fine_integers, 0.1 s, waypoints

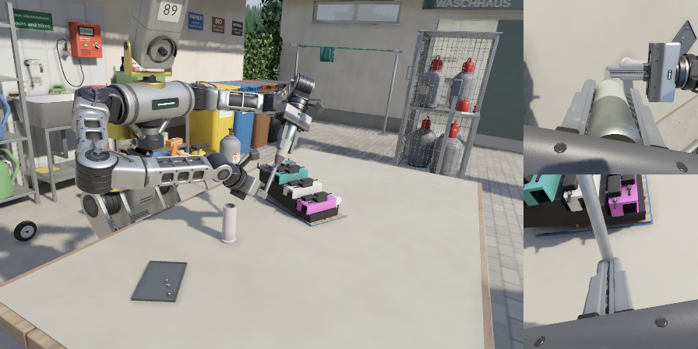R 474 31 121, 21 80 -56, 97 -25 -1, 1. L 500 106 260, 4 -50 -86, -45 -78 43, 34. Base. Camera 963 -850 526, -46 83 -32, 86 51 7
47390,3106,12115,-18725,-14388,-9850,70,50038,10566,25962,25627,-5927,2119,3364,0,0,0

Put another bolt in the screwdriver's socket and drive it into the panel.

47408,3128,12146,-18699,-14428,-9898,1470,50039,10519,25900,25655,-5972,2155,2368,-19,-1,-1
